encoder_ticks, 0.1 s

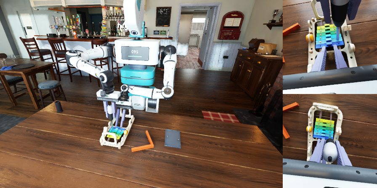R joints 89 24 -101 94 88 -79 71, 458 -79 144, 0 0 -100, -1 -100 0, 34. L joints 42 6 -91 100 2 -94 -89, 420 -48 44, 65 0 -76, -1 -100 0, 25. Torso joints 408. Base. Camera 1101 245 644, -88 -18 -45, -20 98 1
3057,2322,901,3118,3050,1151,2852,34,2531,2117,1011,3189,2072,978,1036,25,408,0,0,2048

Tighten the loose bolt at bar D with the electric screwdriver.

3058,2322,901,3117,3051,1150,2852,24,2531,2117,1011,3187,2074,979,1036,25,408,0,0,2048
